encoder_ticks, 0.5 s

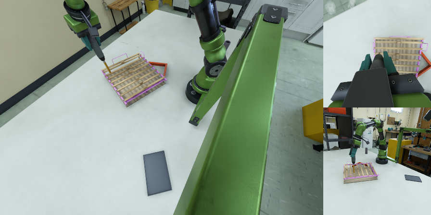R joints -24 28 -1 73 -33 75 18, 510 177 240, 33 -7 -94, -20 -98 1, 35. Camera 12 444 528, 23 -41 -88, -87 -49 0
1775,2365,2042,2880,1670,2897,2255,35

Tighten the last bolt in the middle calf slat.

1896,2220,2026,3045,1735,2839,2128,1
